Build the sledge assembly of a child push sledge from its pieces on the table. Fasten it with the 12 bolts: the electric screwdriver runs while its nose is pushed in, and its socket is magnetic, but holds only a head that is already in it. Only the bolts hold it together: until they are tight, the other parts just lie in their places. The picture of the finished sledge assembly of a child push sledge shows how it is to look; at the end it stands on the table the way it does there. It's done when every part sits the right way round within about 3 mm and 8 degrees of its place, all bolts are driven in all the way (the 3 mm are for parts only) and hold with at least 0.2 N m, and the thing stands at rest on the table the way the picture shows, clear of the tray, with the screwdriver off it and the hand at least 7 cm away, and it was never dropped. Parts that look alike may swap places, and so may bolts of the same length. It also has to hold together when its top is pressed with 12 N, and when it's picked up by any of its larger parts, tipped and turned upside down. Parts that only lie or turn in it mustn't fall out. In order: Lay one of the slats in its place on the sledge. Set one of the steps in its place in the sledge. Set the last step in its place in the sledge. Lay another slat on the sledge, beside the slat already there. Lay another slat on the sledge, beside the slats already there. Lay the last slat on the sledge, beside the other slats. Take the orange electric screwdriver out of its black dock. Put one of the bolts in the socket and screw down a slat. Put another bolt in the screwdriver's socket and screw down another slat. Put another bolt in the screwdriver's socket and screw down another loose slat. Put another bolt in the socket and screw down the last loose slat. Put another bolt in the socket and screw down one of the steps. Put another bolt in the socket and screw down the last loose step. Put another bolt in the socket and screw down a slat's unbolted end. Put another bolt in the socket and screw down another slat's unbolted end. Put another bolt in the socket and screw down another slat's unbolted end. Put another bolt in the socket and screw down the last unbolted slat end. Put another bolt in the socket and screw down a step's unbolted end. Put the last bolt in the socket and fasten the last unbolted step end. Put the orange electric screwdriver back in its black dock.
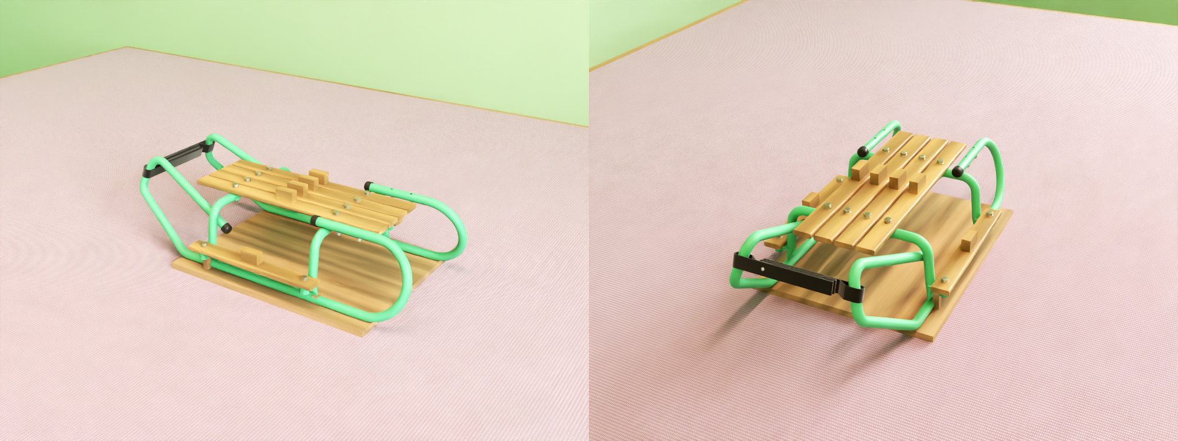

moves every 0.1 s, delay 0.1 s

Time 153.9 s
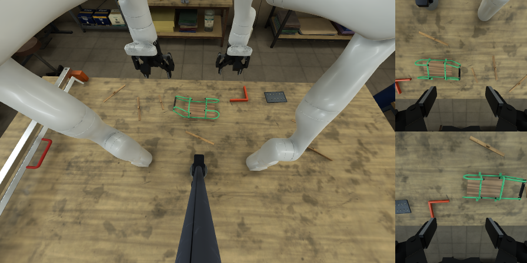C566 R540625388501600501400501504085e587532326 L457607363499600501400499502085e416526297

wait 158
R499503498 L499503501500498500500
R496507494500501500460 L497508504500494500460
R491514487500503500460 L494518509500488500460
R487521481500504500460 L492528513500481500460
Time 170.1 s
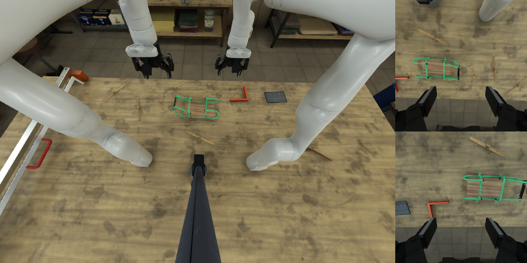C566 R538629385501600501400501506077e586532325 L455612366499600501401499490063e417526298

R484529475500505500500 L490537517500475500460
R481534470500506500469 L487543521500470500482
R480536468500506500500 L486547523500468500500
R480536468500507501500 L486548523501467500500
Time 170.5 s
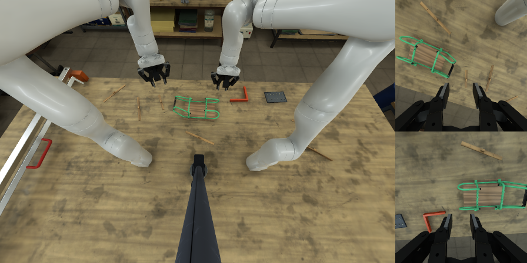C566 R530643372502600501401502515035e583531324 L450630374498600499414498449034e421526306

R479536469501507501500 L486547522501467500500
R478537468501506501500 L484547521501467499500
R477537466500506501500 L485547522501467499500
R477536466500507501500 L486547522501467500500
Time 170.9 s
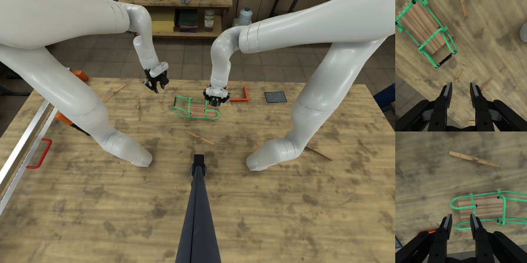C566 R522657360502600501403501524035e576532327 L445648381499600499443498418034e426528319

R477537466500507500500 L486547523501467500500
R478537468500506500500 L485546524501467500500
R478537467500506501500 L484546524501467500500e518516540
R479536467501507501500 L485545523501467500500
